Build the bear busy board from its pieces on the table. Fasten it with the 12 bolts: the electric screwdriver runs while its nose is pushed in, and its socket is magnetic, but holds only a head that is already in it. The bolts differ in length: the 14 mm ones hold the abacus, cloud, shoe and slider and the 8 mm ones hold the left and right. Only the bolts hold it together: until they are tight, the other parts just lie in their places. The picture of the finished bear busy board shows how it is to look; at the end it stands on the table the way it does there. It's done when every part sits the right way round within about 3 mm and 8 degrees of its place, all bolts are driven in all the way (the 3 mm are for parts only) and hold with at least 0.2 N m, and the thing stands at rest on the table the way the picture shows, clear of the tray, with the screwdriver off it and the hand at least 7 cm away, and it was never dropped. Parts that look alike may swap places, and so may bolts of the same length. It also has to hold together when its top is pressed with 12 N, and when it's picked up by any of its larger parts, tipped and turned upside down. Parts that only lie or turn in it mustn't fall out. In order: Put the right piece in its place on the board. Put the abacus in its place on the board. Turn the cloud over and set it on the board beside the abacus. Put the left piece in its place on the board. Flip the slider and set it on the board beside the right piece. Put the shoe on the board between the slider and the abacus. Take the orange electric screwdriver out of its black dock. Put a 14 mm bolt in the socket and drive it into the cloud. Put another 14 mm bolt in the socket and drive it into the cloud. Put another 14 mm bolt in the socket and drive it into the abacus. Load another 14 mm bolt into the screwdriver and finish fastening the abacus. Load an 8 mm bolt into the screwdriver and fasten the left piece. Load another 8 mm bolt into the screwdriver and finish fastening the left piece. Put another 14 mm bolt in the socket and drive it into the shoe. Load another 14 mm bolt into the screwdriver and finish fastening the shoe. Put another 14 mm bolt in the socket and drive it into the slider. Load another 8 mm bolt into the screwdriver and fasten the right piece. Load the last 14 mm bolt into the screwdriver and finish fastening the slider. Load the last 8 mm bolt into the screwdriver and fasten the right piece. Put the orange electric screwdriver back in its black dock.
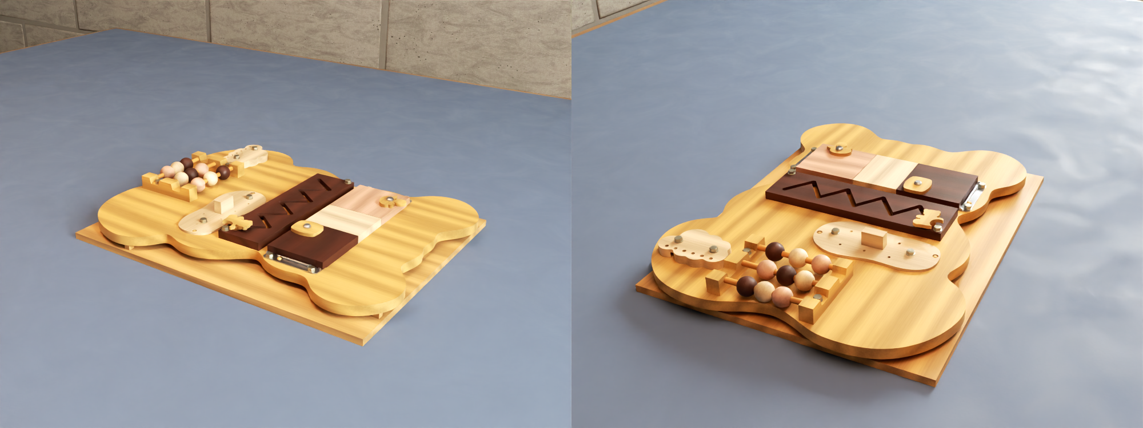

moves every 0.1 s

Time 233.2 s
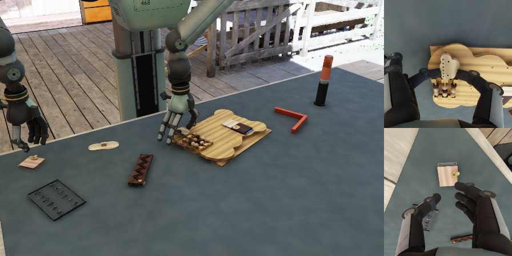C530 R378640476501600502530498595028t500476645i523522646m500522646r477522646e337535527 L494652512505600495572500570028t500525629i523410639m500479631r477410638e540532545

Re501501498 L500503502498500502500
L501505503497500503500e513512504
Re502499497 L501504502
L501503501e506512502
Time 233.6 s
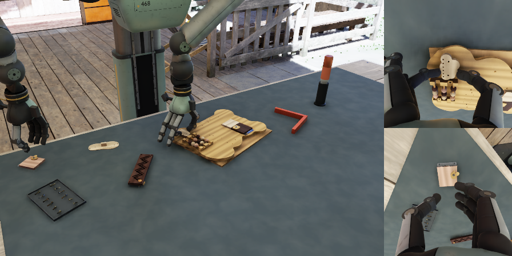C530 R378640476501600502530498595028t500476645i523522646m500522646r477522646e337536528 L494654512502600492572504570028t500525629i523410639m500480631r477410638e544536546

Re501499497 L500501500
L500502502t500498500
Lt500497499
hold
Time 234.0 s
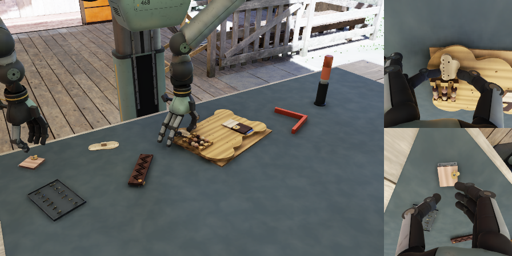C530 R378640476501600502530498595028t500476645i523522646m500522646r477522646e337535527 L494654512502600492572504570028t500525629i523410639m500480630r477410638e544537546

hold
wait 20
Lm500503500
hold
hold
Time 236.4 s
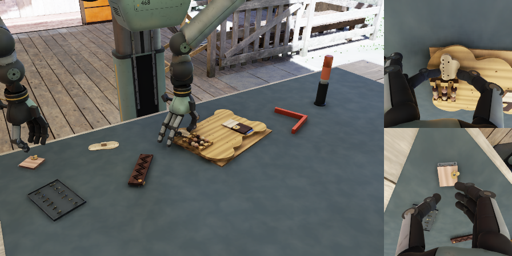C530 R378640476501600502530498595028t500476645i523522646m500522646r477522646e337536527 L494654512502600492572504570028t500525629i523410639m500480631r477410638e544537546

hold
Lm500504499
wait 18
L500500501
L499499501500501500500
hold
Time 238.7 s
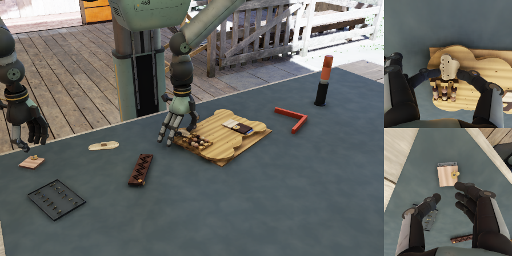C530 R378640476501600502530498595028t500476645i523522646m500522646r477522646e337536527 L494654512502600492572504569028t500525629i523410639m500479631r477410638e544537546

hold
L500500501
L500501501
L500502501
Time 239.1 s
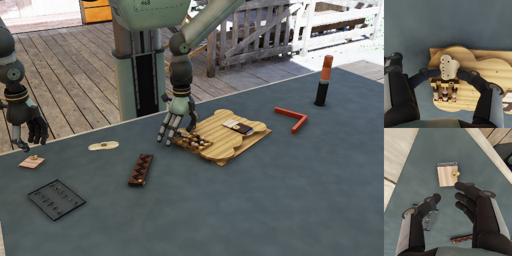C530 R378640476501600502530498595028t500476645i523522646m500522646r477522646e337536527 L493655512502600492572504569028t500525629i523410639m500479631r477410638e544537546

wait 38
Lt500499500m500502500
Lt500499500m500501500
Lt500501500m500499500
hold
Lt500502500m500498500
Lm500498500
hold
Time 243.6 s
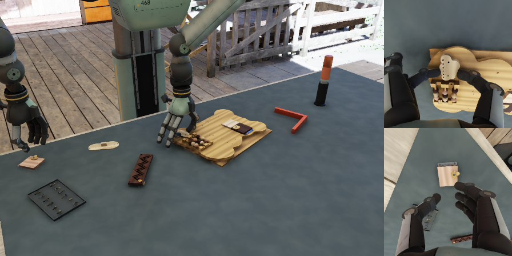C530 R378640476501600502530498595028t500476645i523522646m500522646r477522646e337536527 L493655512502600492572504569030t500526629i523410639m500478631r477410638e544538546

Li500495497m500498500r500495497
L500498501t500499500i500492494r500492494
L501497501i500491493r500491493
L501494502i500495496r500493494
L500491502i500492493r500495496
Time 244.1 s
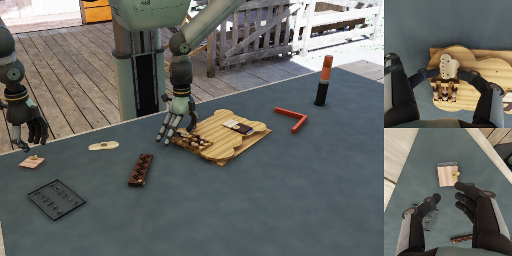C530 R378640476501600502530498595028t500476645i523522646m500522646r477522646e337536527 L494654512502600492572504569031t500525629i523403634m500477631r477401632e544537546

L500487502i500493494r500497497
L500482502i500496496
L500477501r500499499
L500474501
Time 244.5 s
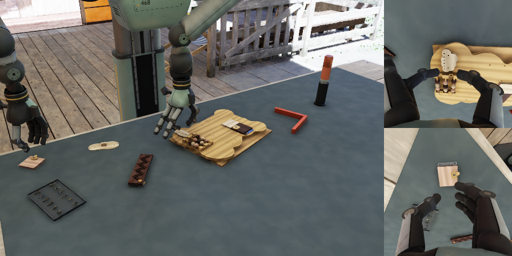C530 R378640476501600502530498595028t500476645i523522646m500522646r477522646e337536527 L493647512502600492572504569031t500525629i523398630m500477631r477398629e546532547

L501476500
L500480501
L500487501
L500494501
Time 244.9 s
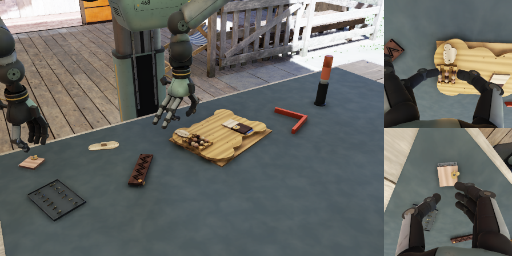C530 R378640476501600502530498595028t500476645i523522646m500522646r477522646e337536527 L493638512502600492572504569031t500525629i523397629m500477631r477397629e547527548

hold
hold
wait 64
Rt500496502i500507502m500504502r500507502
Rt500482505i500529504m500519504r500525505
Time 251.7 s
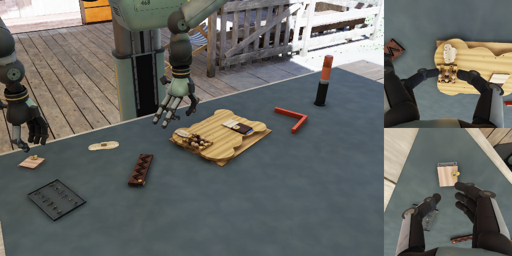C530 R378640476501600502530498595029t500476645i523523647m500522647r477523647e337536527 L493638512502600492572504569031t500525629i523397629m500477631r477397629e547527547

Rt500465504i500554498m500537503r500557497
Rt500457500i500563488m500544499r500567486
Rt500461496i500549484m500536496r500555479
Rt500476496i500528486r500530483
